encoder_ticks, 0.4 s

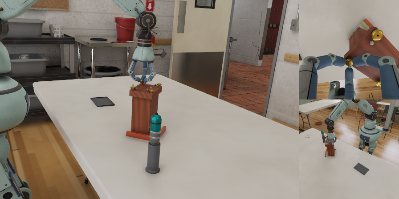R joints 18 41 85 1 51 110, 543 -180 206, -1 0 -100, -64 -77 0, 17, tips 0 -17 133, 14 8 133, -14 8 133. Torso joints 321. Base. Camera -50 -1214 494, 50 81 -29, 86 -51 6
2256,2511,3018,2065,2623,3301,17,0,-17,133,14,8,133,-14,8,133,321,0,0,2048

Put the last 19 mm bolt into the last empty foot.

2256,2508,3018,2065,2626,3301,18,0,-16,132,15,8,133,-14,8,133,321,0,0,2048
